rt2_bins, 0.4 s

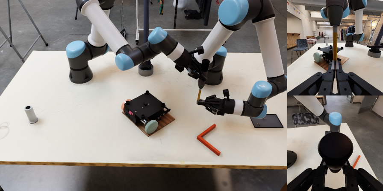R 432 260 292, 14 77 -62, 98 -18 0, 33. L 436 284 128, -17 -99 3, -99 17 0, 1. Camera 1334 13 937, -76 -2 -65, -2 100 0

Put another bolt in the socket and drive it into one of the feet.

0 128 128 129 128 128 128 186 128 128 129 128 128 128 255
